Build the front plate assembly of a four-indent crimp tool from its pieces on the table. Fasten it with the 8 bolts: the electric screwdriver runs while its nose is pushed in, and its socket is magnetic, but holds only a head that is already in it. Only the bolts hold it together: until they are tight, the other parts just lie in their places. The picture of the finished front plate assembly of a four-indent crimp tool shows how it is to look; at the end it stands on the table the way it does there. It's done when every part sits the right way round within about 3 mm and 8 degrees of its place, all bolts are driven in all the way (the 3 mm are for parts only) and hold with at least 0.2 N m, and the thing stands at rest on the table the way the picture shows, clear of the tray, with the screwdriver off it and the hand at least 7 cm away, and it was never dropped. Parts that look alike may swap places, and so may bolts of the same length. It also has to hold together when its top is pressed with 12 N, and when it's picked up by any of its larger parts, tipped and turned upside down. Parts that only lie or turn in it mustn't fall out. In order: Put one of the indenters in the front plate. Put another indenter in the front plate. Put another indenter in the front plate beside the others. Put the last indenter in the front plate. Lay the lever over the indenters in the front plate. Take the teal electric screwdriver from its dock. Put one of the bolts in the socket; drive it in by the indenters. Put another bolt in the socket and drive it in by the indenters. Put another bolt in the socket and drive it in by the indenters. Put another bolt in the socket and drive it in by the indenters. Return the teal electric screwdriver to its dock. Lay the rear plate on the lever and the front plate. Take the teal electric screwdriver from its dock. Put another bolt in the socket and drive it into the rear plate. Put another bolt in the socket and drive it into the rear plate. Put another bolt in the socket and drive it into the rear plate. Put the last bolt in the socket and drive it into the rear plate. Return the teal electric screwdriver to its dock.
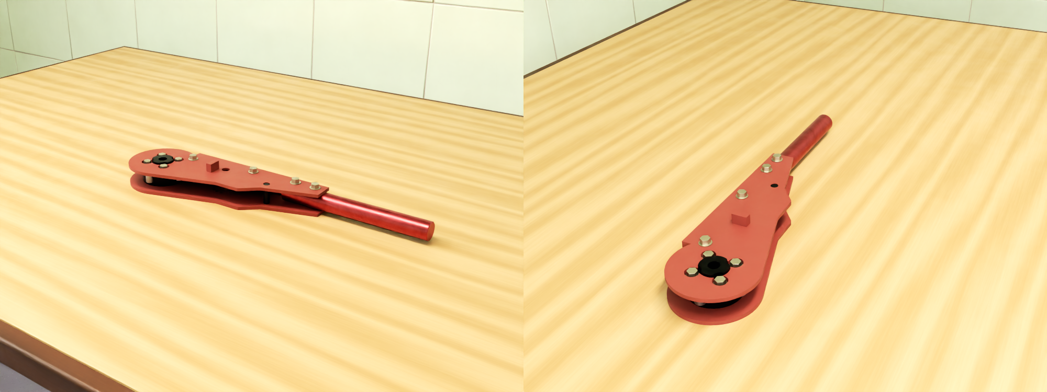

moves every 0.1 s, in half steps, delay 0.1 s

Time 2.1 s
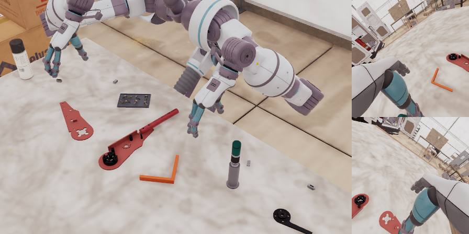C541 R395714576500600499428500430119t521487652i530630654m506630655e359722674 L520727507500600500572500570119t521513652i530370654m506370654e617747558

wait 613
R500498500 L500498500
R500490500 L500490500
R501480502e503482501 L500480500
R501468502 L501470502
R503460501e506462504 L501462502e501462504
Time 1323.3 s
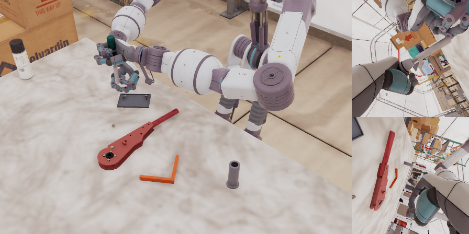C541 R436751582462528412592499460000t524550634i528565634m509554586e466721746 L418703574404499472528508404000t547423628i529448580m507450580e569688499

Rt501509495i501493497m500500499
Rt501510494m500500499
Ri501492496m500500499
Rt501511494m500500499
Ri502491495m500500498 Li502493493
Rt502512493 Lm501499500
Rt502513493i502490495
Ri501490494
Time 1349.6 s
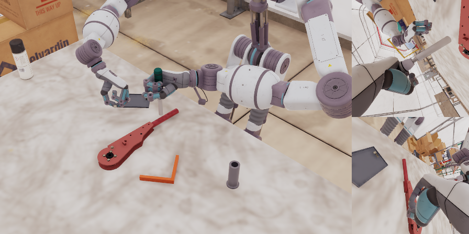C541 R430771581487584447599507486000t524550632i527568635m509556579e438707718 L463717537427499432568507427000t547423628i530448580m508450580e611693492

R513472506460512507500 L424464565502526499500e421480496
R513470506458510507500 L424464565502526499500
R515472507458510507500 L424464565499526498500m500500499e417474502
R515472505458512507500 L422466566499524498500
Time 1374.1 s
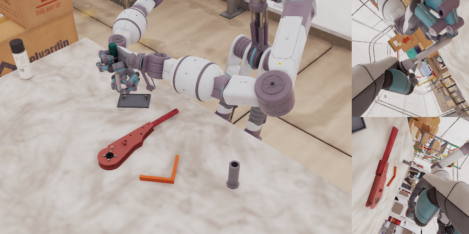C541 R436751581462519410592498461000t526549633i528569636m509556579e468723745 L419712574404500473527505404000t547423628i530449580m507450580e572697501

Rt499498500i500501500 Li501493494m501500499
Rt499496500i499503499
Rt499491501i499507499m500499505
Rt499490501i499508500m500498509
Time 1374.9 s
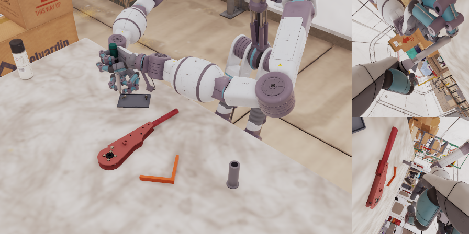C541 R436751581462520410592498461008t524538633i526578635m509554589e468723745 L419712574404499473527505404000t547423628i530448580m508450580e572698501

hold
hold
hold
Lm499499499
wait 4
Li500492494
hold
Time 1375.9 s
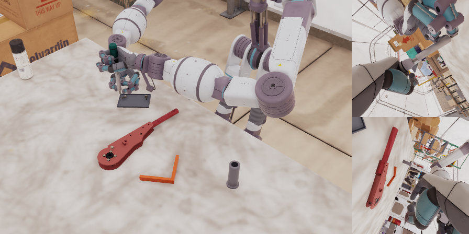C541 R436751581462520410592498461007t524539633i526577635m509555592e468723745 L419712574404498473527505404000t547423628i530448580m507450580e572698502

Lm501499499
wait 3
Lm500500499
Li502493493
hold
hold
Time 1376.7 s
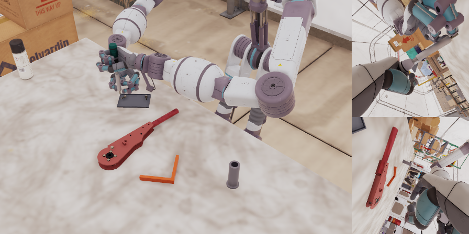C541 R436751581462520410592498461007t524539633i526577635m509555592e468723745 L419712574404498473527505404000t547423628i530448580m508450580e572698502

hold
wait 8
Li500493494
Lm499500500
hold
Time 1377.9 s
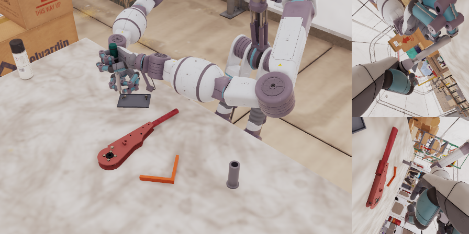C541 R436751581462520410592498461007t524539633i526577635m509555592e468723745 L419712574404498473527505404000t547423628i530448580m508450580e572698502

hold
Lm500500499
hold
hold
Li501493494
hold
hold
Li502493494m501499499
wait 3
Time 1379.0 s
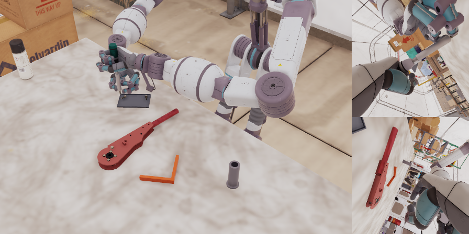C541 R436751581462520410592498461007t524539633i526577635m509555592e468723745 L419712574404498473527505404000t547423628i530448580m508450580e572698502

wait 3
Li500493494
R501500504 L500496500
R505498513 L500486500
R510494526501502497500 L504478499m499500499
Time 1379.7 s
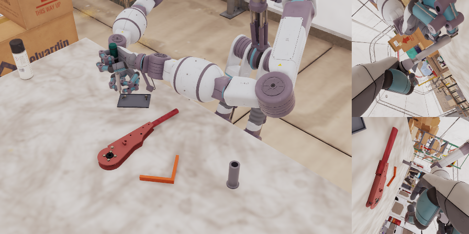C541 R436751582462520410592498461007t524539633i526577635m509555592e468723746 L419711574404498473527505404000t547423628i530448580m508450580e572697501

R513496540506504493500 L517482494502496499500
R511504547513506489500 L534498487500492500500
R503512546519510482500 L550530481499488498500e538506488
R493518539524514478500 L559552475499484498500e551526493
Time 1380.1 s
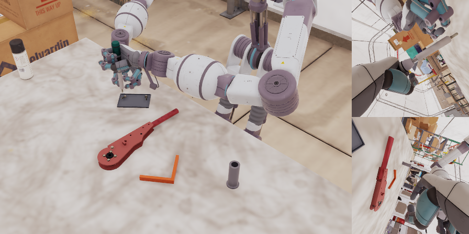C541 R438752591460530414590494456006t524539633i526577635m509555592e466712754 L425711572405498468532505405000t547423628i530448580m507450580e577696499

R491522531525514476500 L565566473502482499500e560540501
R488520530525514476500 L565566475500482500500
R489520532525514476500 L565564475500484500500m501500499
R489522534527514475500 L564564476500484500500e561544509
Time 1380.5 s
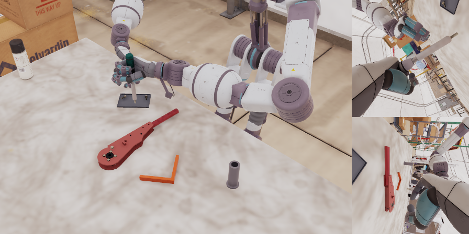C541 R436758598458552425583488446006t524539633i526577635m509555592e455694757 L438724566410498457543505410000t547423628i530448580m507450580e589705500

R491522533527514475500 L556564479500484500500
R489522532527516475500 L547566482499486498500e544538515
R488524530527516475500 L527560487i502493493e531534518
R486524531527514475500t500501500i500499500 L515554494500496500500e519528516
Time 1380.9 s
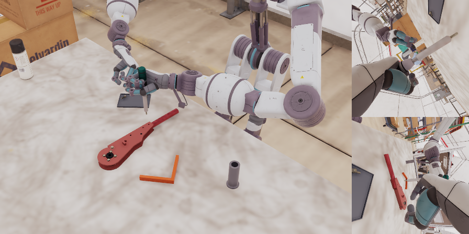C541 R434763606462571441574486434006t524539633i526577635m509555592e447679754 L448737562414498449550505414000t547423628i530448580m508450580e599713503

R489528532527514475500t500501499i500498499 L506544498
R486526531525514476500t501505498i501495498m500500497 L503530501502498499500
R488524530525516476500t500501500i500500501m500500501 L499512498
R486526531527516475500t500499501i500501501m500500501 Lm499499499
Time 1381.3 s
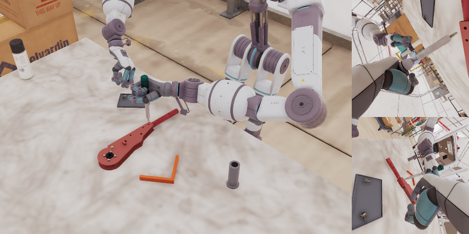C541 R432769613470586459564487425002t525542632i527574634m509555591e444675753 L449744562414498448551505414000t548423628i531448580m508450580e601717505

R486526531527514475500 L500498500i500493494
R485526529527514475500
R485526529527516475500
R486526531527516475500
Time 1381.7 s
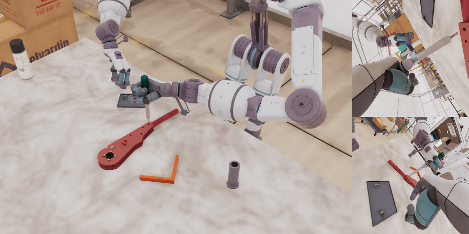C541 R429775620483596479554491416005t524540633i527576635m509555593e443677750 L449744562414498448552505414000t547423628i530448580m507450580e601717505

R486526531527514475500
R486528531526514477500
R490540523521512481500
R494546517515508488500 Lm501499499
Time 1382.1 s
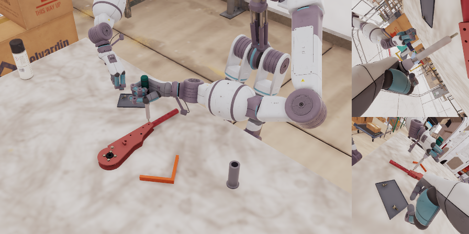C541 R427782627498600497545498411005t524540633i527576635m509555593e442680747 L449744562414498448552505414000t547423628i530448580m507450580e601717505

R497544510508504493500
R499530503
R500516500
hold
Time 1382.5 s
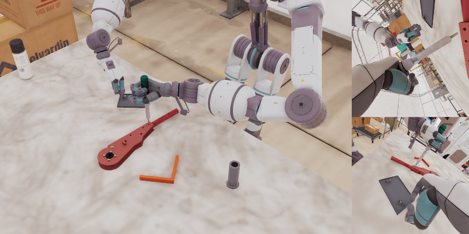C541 R427789628501600500543500410005t524540633i527576635m509555593e442684745 L449744562414498448551505414000t547423628i530448580m508450580e601717505

Lm500500499
R500498500
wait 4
Li502493494m499500499
hold
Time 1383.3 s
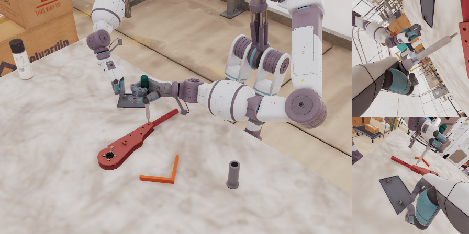C541 R427789628501600500543500410005t524540633i527576635m509555593e442684745 L449744562414498448551505414000t547423628i530448580m508450580e601717505

hold
hold
Lm500499499
hold
Li500493494
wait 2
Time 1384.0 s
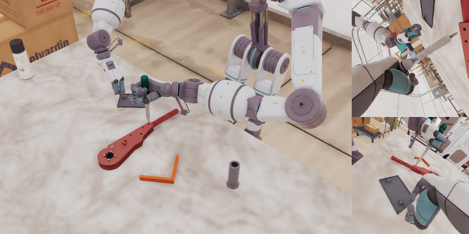C541 R427789628501600500543500410005t524540633i527576635m509555593e442684745 L449744562414498448551505414000t547423628i530448580m507450580e601717505

hold
Lm501499499
hold
hold
hold
hold
Lm500500499
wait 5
Lm499500499
hold
hold
hold
Li502493493
hold
Lm501499499
